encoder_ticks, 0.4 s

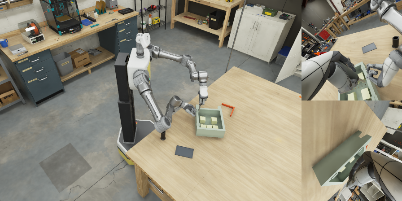R joints 35 56 -79 127 -17 -80 -3, 561 -257 161, 71 -64 -29, 49 75 -45, 0, tips 19 45 122, 20 56 123, 7 48 69, -11 46 61. L joints 78 14 -62 89 73 -69 5, 590 -208 289, 1 8 -100, -15 99 8, 21, tips 16 -32 133, 27 -67 134, 7 -70 134, -11 -46 60. Torso joints 776. Base. Camera 288 -1589 1554, -7 73 -68, 100 8 -1
2445,2686,1150,3495,1854,1134,2013,0,19,45,122,20,56,123,7,48,69,-11,46,61,2933,2203,1348,3062,2874,1268,2106,21,16,-32,133,27,-67,134,7,-70,134,-11,-46,60,776,0,0,2048

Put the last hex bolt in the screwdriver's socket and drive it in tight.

2335,2585,1137,3393,1523,1226,2245,0,19,48,120,21,52,120,7,48,69,-11,46,61,2936,2225,1336,3169,2807,1235,2292,6,9,-65,119,24,-54,129,6,-52,125,-11,-46,61,775,0,0,2048
